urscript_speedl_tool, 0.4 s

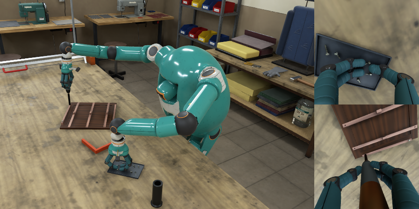R -510 737 1597, -3 100 -4, -21 -5 -98, 18, tips 0 -18 143, 12 16 144, -12 20 145. L -137 888 1027, 0 100 0, -100 0 -1, 7, tips 0 13 129, 12 -11 130, -12 -12 130. Base. Camera 890, 2 47 88, 100 -5 0

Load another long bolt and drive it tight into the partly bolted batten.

speedl(in_tool([0.000, 0.000, 0.000, 0.00, 0.00, 0.00]), a=5) # right
rq_move(248) # right
set_thumb([0.000, 0.000, 0.000]) # right
set_index([0.000, 0.000, 0.000]) # right
set_middle([0.000, 0.000, 0.000]) # right
speedl(in_tool([0.000, 0.000, -0.003, 0.00, 0.00, 0.00]), a=5) # left
rq_move(242) # left
set_thumb([0.000, 0.000, 0.000]) # left
set_index([0.000, 0.000, 0.000]) # left
set_middle([0.000, 0.000, 0.000]) # left
set_base([0.000, 0.000, 0.000])
